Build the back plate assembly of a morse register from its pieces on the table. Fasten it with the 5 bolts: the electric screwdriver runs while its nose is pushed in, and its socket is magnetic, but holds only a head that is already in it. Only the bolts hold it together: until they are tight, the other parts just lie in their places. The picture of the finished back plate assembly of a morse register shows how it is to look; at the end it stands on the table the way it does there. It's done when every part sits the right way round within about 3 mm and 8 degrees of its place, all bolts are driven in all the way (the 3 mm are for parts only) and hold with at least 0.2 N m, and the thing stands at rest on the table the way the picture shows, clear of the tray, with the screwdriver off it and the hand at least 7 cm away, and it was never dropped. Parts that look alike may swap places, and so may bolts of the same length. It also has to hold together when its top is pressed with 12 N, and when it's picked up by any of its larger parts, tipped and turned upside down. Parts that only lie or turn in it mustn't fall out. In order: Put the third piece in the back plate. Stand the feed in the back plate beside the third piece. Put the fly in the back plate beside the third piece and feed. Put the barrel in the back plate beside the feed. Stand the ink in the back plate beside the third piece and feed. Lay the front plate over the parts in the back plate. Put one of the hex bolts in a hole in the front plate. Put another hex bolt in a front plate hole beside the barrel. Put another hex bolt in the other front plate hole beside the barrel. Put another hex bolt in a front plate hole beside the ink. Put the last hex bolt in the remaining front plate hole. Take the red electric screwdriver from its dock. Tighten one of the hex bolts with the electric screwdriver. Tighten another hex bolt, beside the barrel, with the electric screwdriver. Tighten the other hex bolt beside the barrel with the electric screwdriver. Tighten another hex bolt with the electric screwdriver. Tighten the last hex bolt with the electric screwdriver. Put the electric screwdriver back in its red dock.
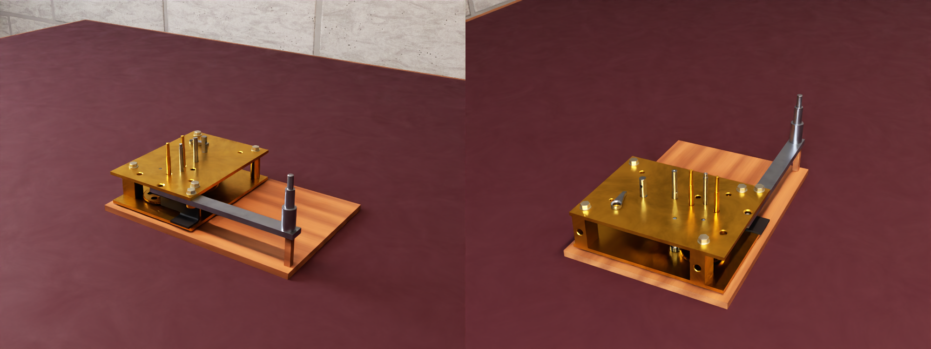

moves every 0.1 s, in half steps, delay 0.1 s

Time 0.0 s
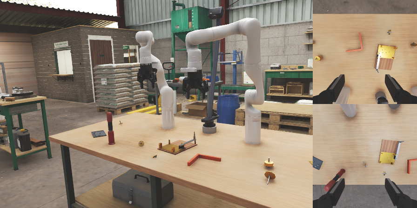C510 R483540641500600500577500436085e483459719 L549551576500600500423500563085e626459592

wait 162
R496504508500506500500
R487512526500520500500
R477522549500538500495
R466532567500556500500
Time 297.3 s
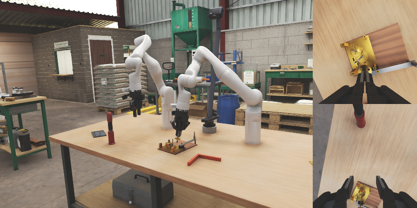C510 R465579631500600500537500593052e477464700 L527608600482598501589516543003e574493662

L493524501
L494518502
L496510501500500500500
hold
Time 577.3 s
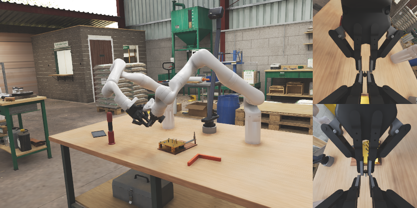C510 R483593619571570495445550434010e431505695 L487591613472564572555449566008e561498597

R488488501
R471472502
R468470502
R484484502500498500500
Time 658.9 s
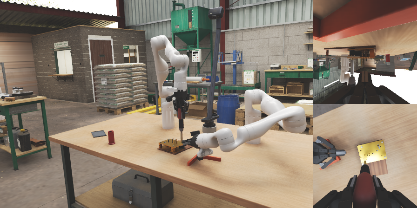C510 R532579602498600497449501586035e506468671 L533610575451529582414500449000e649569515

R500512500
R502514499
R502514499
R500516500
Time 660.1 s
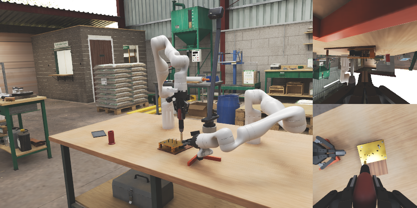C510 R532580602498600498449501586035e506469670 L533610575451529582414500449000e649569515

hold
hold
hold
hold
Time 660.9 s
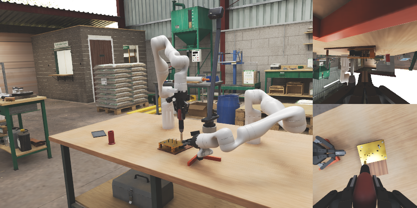C510 R532580602498600498449501586035e506469670 L533610575451529582414500449000e649569515

hold
hold
hold
hold
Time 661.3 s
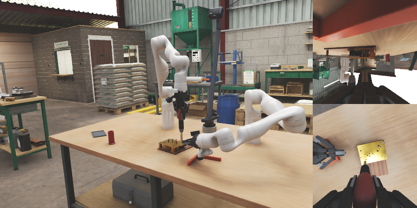C510 R532580602498600498449501586035e506469670 L533610575451529582414500449000e649569515

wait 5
R501516502
R501510502
R501502502
R500494500
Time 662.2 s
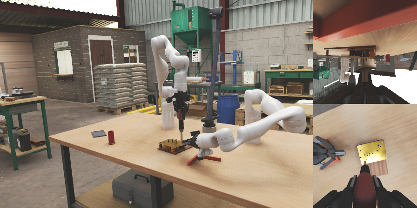C510 R532580602498600498449501586035e506469671 L533610575451529582414500449000e649569515

R500492500
R500492500
R510482500
R530470496
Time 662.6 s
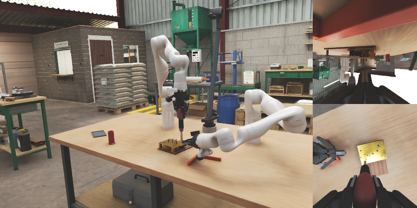C510 R532579602498600498449501586035e506468671 L533610575451529582414500449000e649569515

R543468497
R526484497
hold
hold
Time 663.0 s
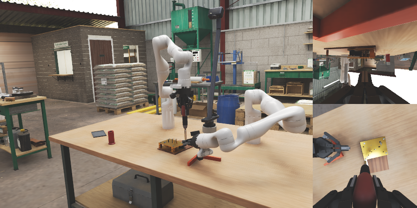C510 R538575602498600498449501586035e509468671 L533610575451529582414500449000e648569515

hold
hold
hold
hold
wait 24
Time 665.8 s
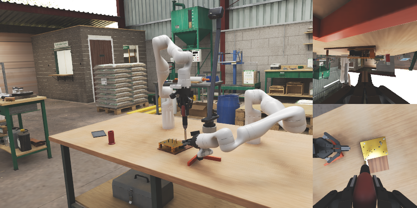C510 R537575601498600498449501586035e509468671 L533610575451529582414500449000e648569515

hold
R497500500
R494502499
R493504498
R493504498
R493504498
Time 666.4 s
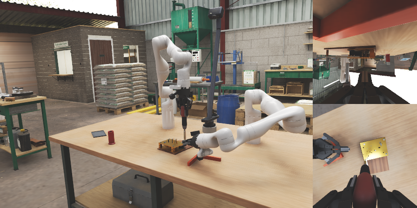C510 R536576601498600498449501586035e508469671 L533610575451529582414500449000e649569515

R493504495
R496504498501500502500
hold
R503502500
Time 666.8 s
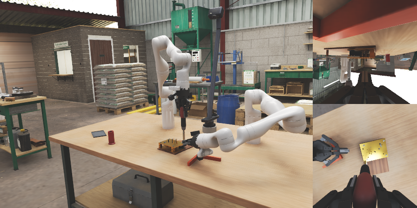C510 R535577601498600498449500586035e508469670 L533610575451529582414500449000e649569515

R502502499
R500504500
R498502501
R498506501
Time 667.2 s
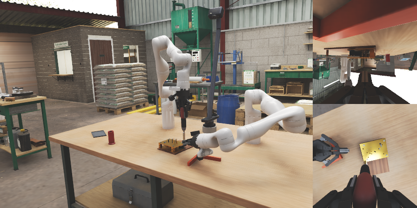C510 R535577600498600498449500586035e508469669 L533610575451529582414500449000e649569515

R498508501
R500510500
hold
R498510501
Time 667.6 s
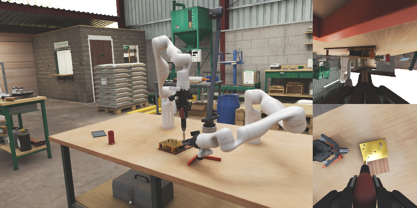C510 R535578600498600498449500586035e508469669 L533610575451529582414500449000e649569515

R498510501
R500512503
R500512503
R501508504
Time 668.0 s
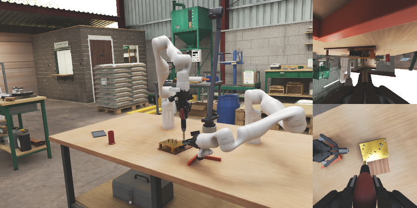C510 R535579601498600498449501586035e508469669 L533610575451529582414500449000e649569515

R500510503500500500500
R500512503
hold
R500512500
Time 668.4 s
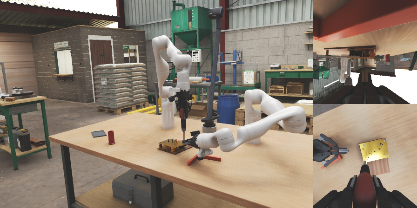C510 R535579601498600497449501586035e508469670 L533610575451529582414500449000e649569515

R501514502
hold
R498514501
hold
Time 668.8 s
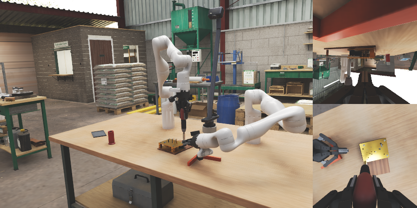C510 R535580601498600497449501586035e508469669 L533610575451529582414500449000e649569515

R498514501
hold
R500514503
R500516503
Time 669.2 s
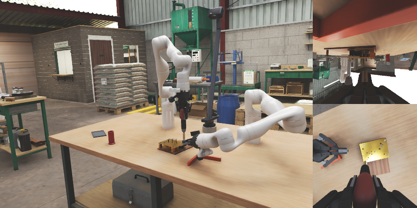C510 R535580601498600498449501586035e508469669 L533610575451529582414500449000e649569515

hold
R500518503
hold
R500520503
